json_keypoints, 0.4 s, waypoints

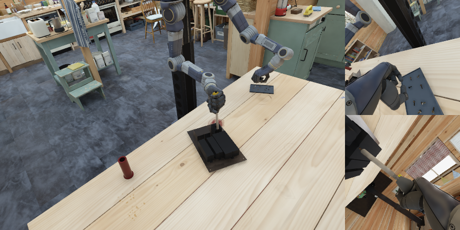R 519 -424 979, 26 -97 1, 97 26 -2, 0, tips 36 65 101, 20 36 72, 6 34 71, -8 30 66, -21 29 65. L 441 154 812, 1 0 -100, 80 60 0, 3, tips 18 -34 106, 18 -60 108, 6 -44 74, -10 -40 66, -21 -39 59. Base. Camera 1006 -996 1562, -63 46 -62, 66 74 -12
{"right": {"points": [488.0, -307.9, 978.0, 509.1, -426.5, 979.6, 528.5, -421.3, 979.3], "thumb": [36.0, 65.4, 101.5], "index": [19.7, 35.9, 71.6], "middle": [5.6, 33.8, 70.8], "ring": [-8.4, 29.6, 66.1], "little": [-20.8, 28.7, 64.9]}, "left": {"points": [440.6, 154.5, 931.6, 450.5, 161.2, 811.7, 432.2, 147.5, 811.6], "thumb": [17.7, -34.0, 106.2], "index": [18.4, -60.1, 107.7], "middle": [6.4, -43.5, 74.2], "ring": [-9.7, -40.1, 66.2], "little": [-21.3, -39.3, 59.4]}, "base": [0.0, 0.0, 0.000]}

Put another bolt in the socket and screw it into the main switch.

{"right": {"points": [490.7, -304.4, 953.9, 512.5, -422.8, 954.7, 531.8, -417.6, 954.2], "thumb": [33.9, 70.3, 98.6], "index": [20.8, 42.1, 51.9], "middle": [5.2, 43.7, 57.8], "ring": [-10.6, 42.6, 56.2], "little": [-21.1, 38.6, 45.0]}, "left": {"points": [439.8, 154.7, 931.9, 450.2, 161.6, 812.0, 431.6, 147.6, 811.8], "thumb": [17.7, -33.8, 107.0], "index": [18.1, -60.4, 108.3], "middle": [5.7, -43.9, 74.1], "ring": [-9.8, -40.3, 65.9], "little": [-21.5, -39.3, 60.1]}, "base": [-0.1, -0.1, 0.000]}
